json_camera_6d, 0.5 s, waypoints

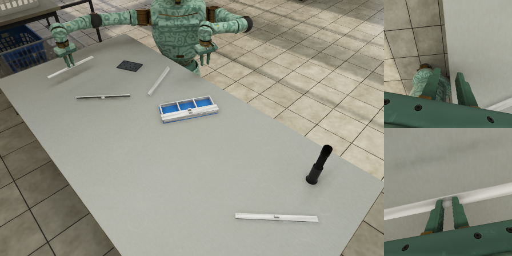R -742 -389 1637, 1 72 70, -64 54 -55, 17. L 78 -394 1625, 1 72 70, -91 30 -29, 30. Base. Camera 965, -1 -72 -70
{"right": {"position": [-0.742, -0.389, 1.637], "rotation": [0.768, 0.440, -0.466, -0.641, 0.541, -0.545], "gripper": 0.017}, "left": {"position": [0.078, -0.394, 1.625], "rotation": [0.418, 0.630, -0.654, -0.908, 0.298, -0.294], "gripper": 0.030}, "base": [0.000, 0.000, 0.000]}

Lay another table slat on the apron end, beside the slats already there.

{"right": {"position": [-0.742, -0.392, 1.635], "rotation": [0.772, 0.441, -0.459, -0.636, 0.539, -0.552], "gripper": 0.000}, "left": {"position": [0.079, -0.395, 1.625], "rotation": [0.418, 0.630, -0.654, -0.908, 0.298, -0.294], "gripper": 0.030}, "base": [0.001, 0.001, 0.000]}
